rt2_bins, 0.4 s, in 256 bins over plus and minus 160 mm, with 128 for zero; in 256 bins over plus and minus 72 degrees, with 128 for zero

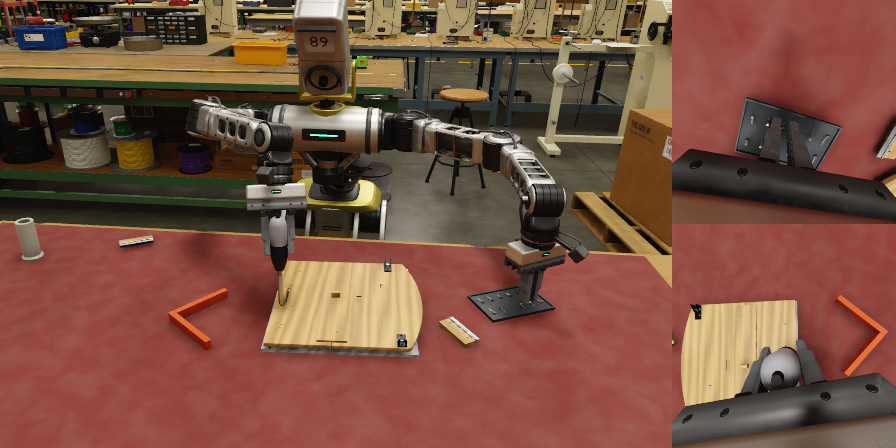R 621 -7 152, 41 11 -91, 26 -97 0, 33. L 536 482 36, 0 0 -100, 52 -85 0, 10. Base. Camera 1515 219 628, -90 -12 -42, -13 99 0

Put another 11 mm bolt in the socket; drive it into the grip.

0 128 128 123 128 128 128 201 128 128 128 128 128 128 232 128 128 128
